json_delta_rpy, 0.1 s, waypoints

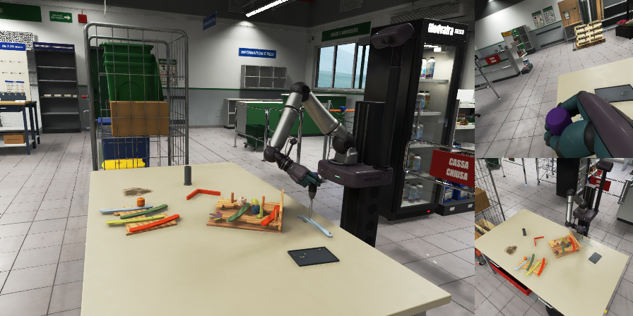R 353 198 174, -78 26 -57, 27 96 7, 0, tips 17 42 123, 23 56 124, 6 56 124, -10 43 55, -22 42 51. Base. Camera 1208 1304 573, -39 -90 -22, -92 39 3

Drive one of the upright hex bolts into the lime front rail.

{"arm": {"position": {"x": 0.0, "y": -0.4, "z": -4.7}, "rotation": {"roll": -0.6, "pitch": 0.5, "yaw": 0.0}, "thumb": {"thumb_x": -0.6, "thumb_y": 5.7, "thumb_z": -2.3}, "index": {"index_x": -0.6, "index_y": -2.9, "index_z": -1.0}, "middle": {"middle_x": -0.3, "middle_y": -2.8, "middle_z": -1.3}, "ring": {"ring_x": -0.5, "ring_y": -0.6, "ring_z": 0.6}, "little": {"little_x": 0.4, "little_y": 0.0, "little_z": 0.0}}, "base": {"forward": 0.0, "left": -0.4, "turn_left": 0.0}}
